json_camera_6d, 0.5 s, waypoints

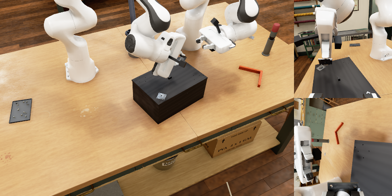R 151 -178 1208, 77 12 62, -39 87 31, 20. L 261 -257 1267, -93 33 -17, -35 -59 73, 50. Camera 998, 0 -70 -71
{"right": {"position": [0.151, -0.178, 1.208], "rotation": [0.501, 0.480, -0.720, -0.387, 0.868, 0.310], "gripper": 0.020}, "left": {"position": [0.261, -0.257, 1.267], "rotation": [-0.141, -0.732, -0.667, -0.347, -0.594, 0.725], "gripper": 0.050}}

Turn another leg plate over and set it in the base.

{"right": {"position": [0.198, -0.169, 1.230], "rotation": [0.349, 0.688, -0.636, -0.821, 0.551, 0.146], "gripper": 0.014}, "left": {"position": [0.380, -0.287, 1.288], "rotation": [-0.216, -0.227, -0.950, -0.479, -0.823, 0.306], "gripper": 0.050}}
